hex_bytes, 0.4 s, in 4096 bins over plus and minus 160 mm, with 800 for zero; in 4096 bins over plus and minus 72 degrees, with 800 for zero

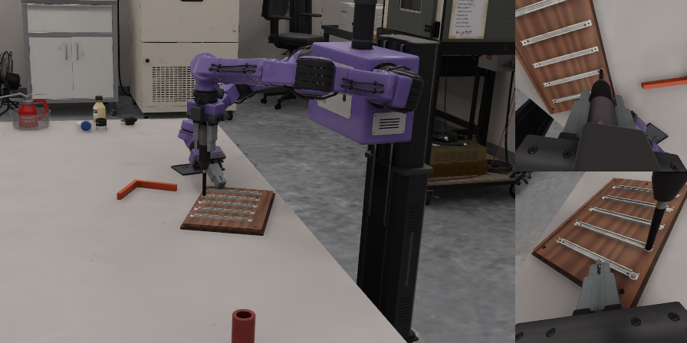R -85 634 1946, 46 53 -71, -84 0 -54, 3. L -126 503 1868, 0 100 0, -85 0 53, 32. Base. Camera 667, 1 29 96, 100 -4 0

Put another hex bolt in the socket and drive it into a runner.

800800800800800800F1180680F7AF8047FA7D5C46800800800
